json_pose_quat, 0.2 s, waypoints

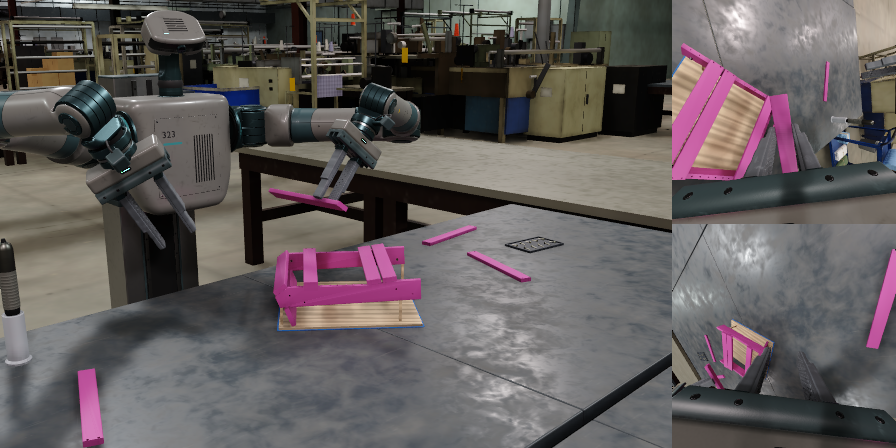R 679 -358 272, 0 53 -85, -49 -74 -46, 48. L 601 57 258, 1 -64 -77, -5 -77 64, 29. Base. Camera 1748 -940 582, -72 65 -24, 67 74 -1
{"right": {"position": [0.679, -0.358, 0.272], "rotation": [0.266, -0.930, 0.242, 0.072], "gripper": 0.048}, "left": {"position": [0.601, 0.057, 0.258], "rotation": [0.338, 0.941, -0.024, 0.013], "gripper": 0.029}, "base": [0.000, 0.000, 0.000]}

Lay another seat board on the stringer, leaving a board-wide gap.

{"right": {"position": [0.702, -0.449, 0.232], "rotation": [0.112, -0.972, 0.207, 0.026]}, "left": {"position": [0.618, 0.058, 0.228], "rotation": [0.198, 0.968, -0.151, 0.035], "gripper": 0.000}}
